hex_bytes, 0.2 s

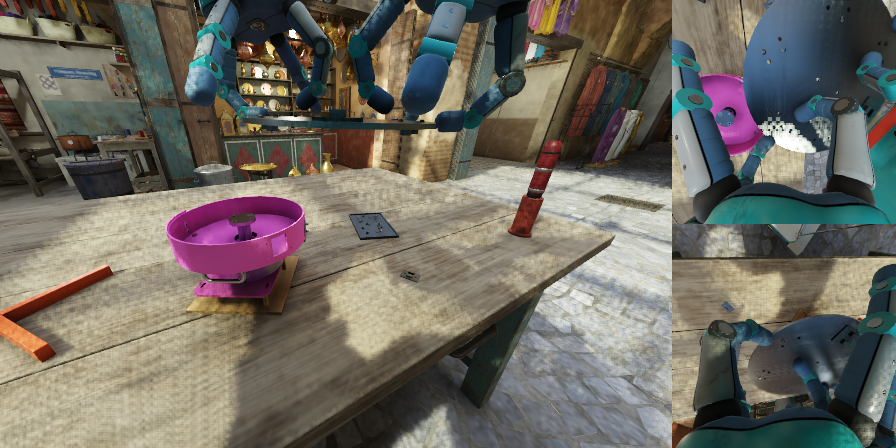R 60 1 201, -24 97 7, -93 -25 28, 34, tips 0 -24 112, 96 0 108, 0 23 111, -90 0 114. L -52 -3 250, 24 97 -8, 93 -26 -28, 34, tips 0 24 111, 96 0 108, 0 -24 111, -96 0 108. Base. Head 7 25. Camera 259, 0 42 91, 100 0 0

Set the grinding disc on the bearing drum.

8027FD8037FD7F9810D9A80080080080080080080080080080080080080080080280080880CD8E8008008008008008008007F780C80080080080D7F084E800800
